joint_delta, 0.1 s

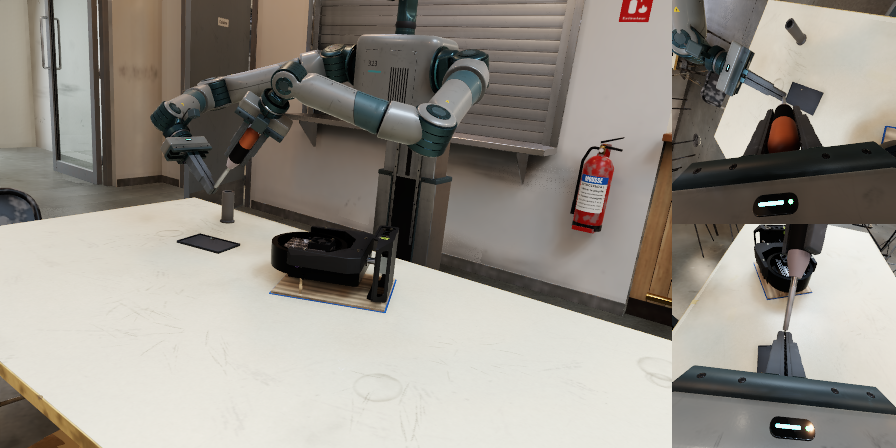R joints 63 50 -76 83 -59 60 -75, 647 -200 165, 1 76 -65, 100 0 1, 2. L joints 68 17 -64 86 -93 72 -83, 650 -100 268, -2 -65 -76, -61 61 -51, 35. Torso joints 772. Base. Camera 1597 917 475, -78 -57 -26, -60 79 8

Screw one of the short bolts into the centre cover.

R499499500500500500500515 L501500499501497499503490 B500500500
